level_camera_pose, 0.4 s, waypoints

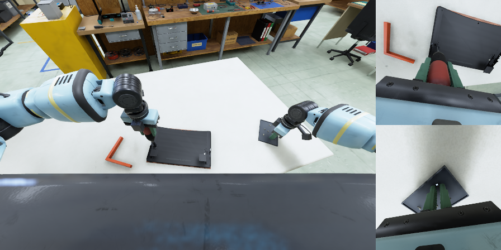R 454 588 322, 0 100 0, -77 0 -64, 9. L -159 435 258, 0 100 -1, 99 0 -11, 36. Base. Head 0 56. Camera 1365, 0 83 56, 100 0 0
R613647331500600500423500436009 L460609314500600499599500489036 B500500500 E500500

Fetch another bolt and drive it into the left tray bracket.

R613647331500600500423500436010 L460609314500600499599500489000
